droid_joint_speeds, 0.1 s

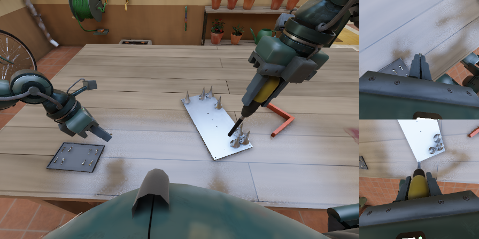R joints 93 64 -68 125 -69 98 65, 346 -212 237, 1 21 -98, 0 -98 -21, 35. L joints 96 59 -106 115 -77 60 -2, 408 174 80, 1 -39 -92, -79 -56 23, 2. Torso joints 303. Base. Camera 107 -10 469, 66 -8 -75, -13 -99 0

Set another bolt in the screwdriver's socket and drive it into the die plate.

[-0.01, -0.51, 0.07, 0.03, 0.03, -0.42, 0.59, 0.99, -0.19, -0.06, 0.25, 0.00, 0.27, -0.26, -0.95, 1.00, 0.000, 0.000, 0.000, 0.00]
